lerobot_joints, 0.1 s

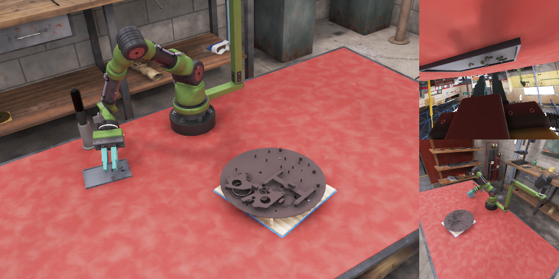R joints 59 47 -43 133 75 103 -13, 128 -363 44, 80 -34 -49, 38 92 -1, 17. Camera 1238 -579 917, -72 37 -59, 50 87 -6
{"j1.pos": 59.3, "j2.pos": 46.5, "j3.pos": -42.8, "j4.pos": 132.8, "j5.pos": 75.5, "j6.pos": 103.2, "j7.pos": -13.3, "grip.pos": 18}

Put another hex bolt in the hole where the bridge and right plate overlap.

{"j1.pos": 60.6, "j2.pos": 49.0, "j3.pos": -41.7, "j4.pos": 132.1, "j5.pos": 76.2, "j6.pos": 106.0, "j7.pos": -15.8, "grip.pos": 18}
